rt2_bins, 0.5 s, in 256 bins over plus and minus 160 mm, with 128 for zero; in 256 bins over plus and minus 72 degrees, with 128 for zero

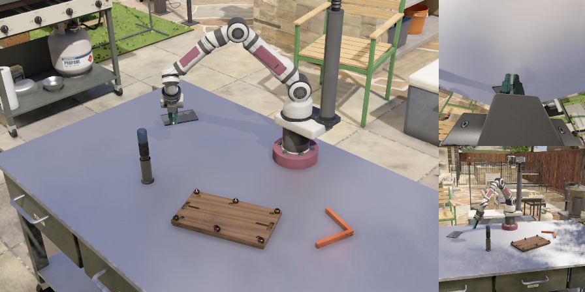R 269 -378 123, -23 -32 -92, 74 -67 5, 6. Camera 1370 1070 1114, -58 -63 -52, -72 69 -3

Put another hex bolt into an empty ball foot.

0 191 199 141 148 108 132 255
